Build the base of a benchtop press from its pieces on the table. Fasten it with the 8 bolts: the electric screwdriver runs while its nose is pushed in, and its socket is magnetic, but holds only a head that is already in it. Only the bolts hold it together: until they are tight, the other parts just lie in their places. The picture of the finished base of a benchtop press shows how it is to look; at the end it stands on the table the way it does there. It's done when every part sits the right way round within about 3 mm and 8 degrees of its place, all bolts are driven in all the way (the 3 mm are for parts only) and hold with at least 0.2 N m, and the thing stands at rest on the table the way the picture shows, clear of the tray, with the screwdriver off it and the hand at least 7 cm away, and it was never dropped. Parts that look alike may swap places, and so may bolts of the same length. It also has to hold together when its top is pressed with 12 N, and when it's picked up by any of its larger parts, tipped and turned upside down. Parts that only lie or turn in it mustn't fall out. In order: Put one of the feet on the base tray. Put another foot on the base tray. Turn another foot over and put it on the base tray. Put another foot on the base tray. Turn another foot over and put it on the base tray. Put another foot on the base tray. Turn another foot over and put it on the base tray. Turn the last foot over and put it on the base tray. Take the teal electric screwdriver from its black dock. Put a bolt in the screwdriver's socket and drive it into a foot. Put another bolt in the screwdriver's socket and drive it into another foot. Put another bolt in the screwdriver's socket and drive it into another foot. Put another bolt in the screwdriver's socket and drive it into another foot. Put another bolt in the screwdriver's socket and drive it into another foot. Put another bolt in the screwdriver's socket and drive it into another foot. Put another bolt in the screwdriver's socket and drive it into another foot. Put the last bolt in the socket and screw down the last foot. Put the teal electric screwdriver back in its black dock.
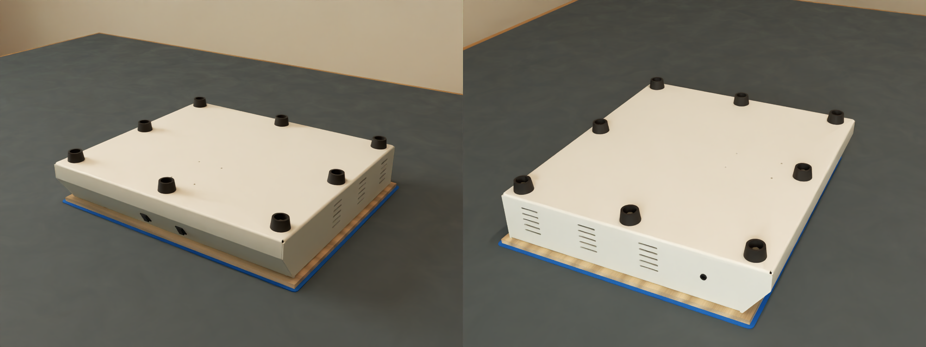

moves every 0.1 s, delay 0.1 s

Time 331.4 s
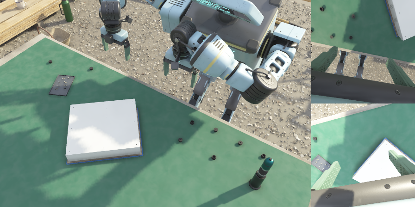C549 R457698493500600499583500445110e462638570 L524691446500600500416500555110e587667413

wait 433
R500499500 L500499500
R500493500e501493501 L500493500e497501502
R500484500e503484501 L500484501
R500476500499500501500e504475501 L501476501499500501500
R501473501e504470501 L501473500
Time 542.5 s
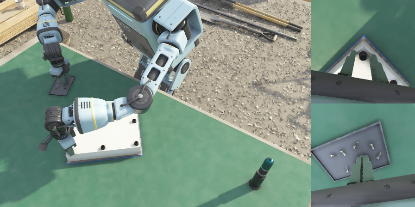C549 R380763514504600499526500597002e360686586 L411747398499600500434499575032e485692419

R498482501500501500500 L505481499
R497476501501507497500 L513470497
R497477502501515494500 L524465496500500500505
R498482501501524490500 L533463494
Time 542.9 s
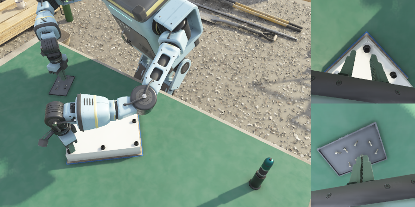C549 R378754514508600499537498593002e359682588 L417736397499600500434499575037e492689415

R500488501501530487500 L540465493
R501490500502533485500 L543466494e541487484
R501490500502534484500e501498512 L545467496
R500490499504533484500 L546471496e544480488
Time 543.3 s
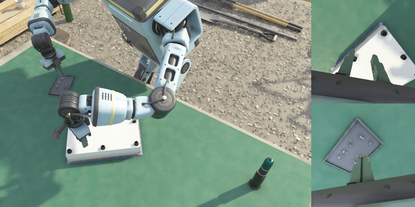C549 R378750514525597494569487571002e359682592 L432723395499600500434499575037e504685410

R500490500506533484500 L548475494501500499504
R501491500507532483500 L550477493
R500490499507532483500 L552480493
R500489499508531482500 L554484492
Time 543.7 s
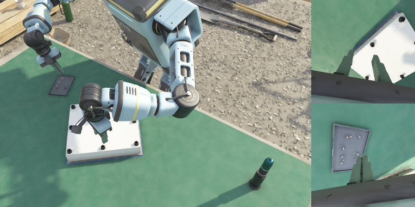C549 R378745513544588484589459523002e360682598 L456711392499600500434500576041e529677406

R500490500509530481500 L554488491
R500490500510529481500e502498509 L553492491
R499489499511529481500 L553494491
R499489499512528480500 L554497491500500500505
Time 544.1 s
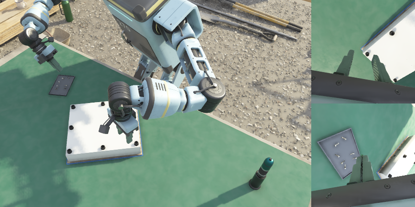C549 R378740513558577473574436477002e361682602 L479707388499600500434499575041e551671410

R499490499512528479500 L555499491500500500503
R498489498512527478500 L556498491
R498489499513526477500 L555499492
R498489499513525476500 L555500492
